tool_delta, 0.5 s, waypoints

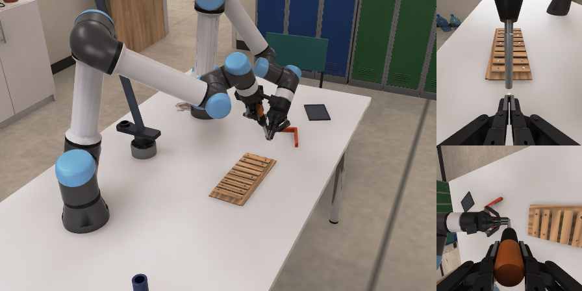R 129 791 1534, 29 84 45, -39 54 -75, 32. L 191 949 1644, -36 65 -67, -88 0 48, 2. Camera 1013, -1 52 85, 100 2 0

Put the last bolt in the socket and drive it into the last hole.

R500500499500500500482 L511499498499489499498
